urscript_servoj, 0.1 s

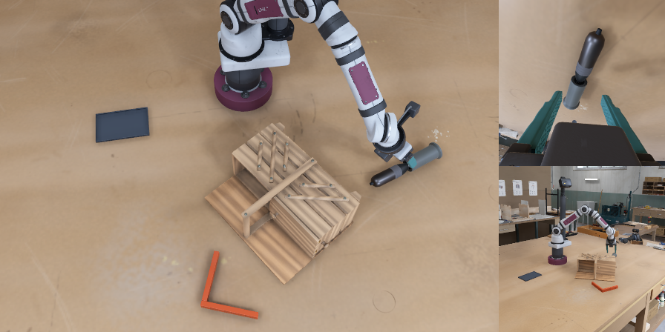R joints -32 44 90 26 57 45, 339 351 100, -19 46 -86, -85 -52 -9, 60. Camera 879 -82 1090, -49 5 -87, 13 99 -1
servoj([-0.5559, 0.7737, 1.5653, 0.4515, 0.9878, 0.7831])
rq_move(62)

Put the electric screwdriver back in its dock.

servoj([-0.5116, 0.8075, 1.5928, 0.5667, 0.9707, 0.7786])
